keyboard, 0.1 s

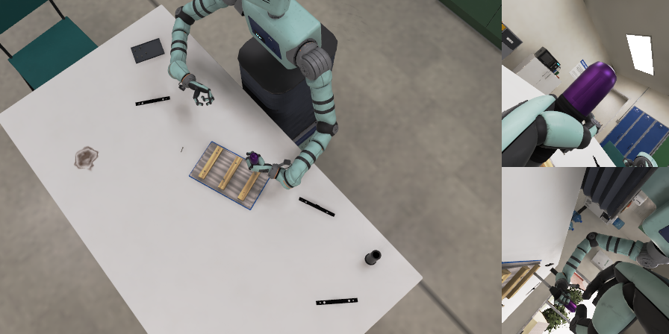R -277 1747 922, 13 13 -98, 99 0 13, 2, tips 15 29 90, 15 51 91, 5 36 62. L -88 1725 701, -49 -14 86, 86 12 50, 0, tips 31 -53 87, 17 -28 62, 5 -27 61. Base. Camera 1909, -4 94 34, 100 5 0

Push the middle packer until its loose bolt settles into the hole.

R> x1 L> r1 k1
